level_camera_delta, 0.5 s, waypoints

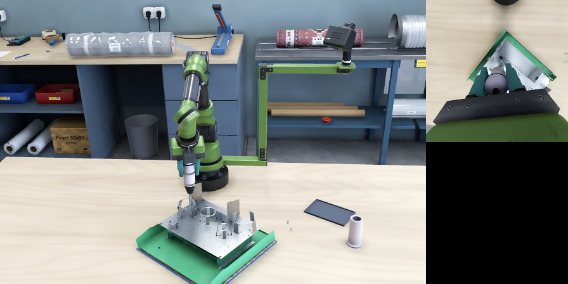R -101 673 1234, -4 95 32, 99 0 13, 38. Camera 907, -2 42 91, 100 4 0

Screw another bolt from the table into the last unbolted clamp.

R500503500500500500490
